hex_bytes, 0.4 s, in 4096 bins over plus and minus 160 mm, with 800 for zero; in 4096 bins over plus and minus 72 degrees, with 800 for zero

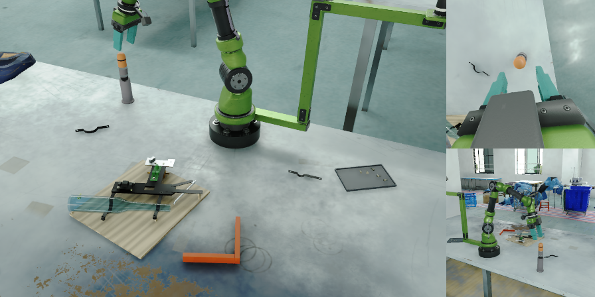R -339 552 1347, -26 95 14, 48 0 88, 58. Camera 787, 0 60 80, 100 0 0

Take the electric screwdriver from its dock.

7D6809B177F7804803699
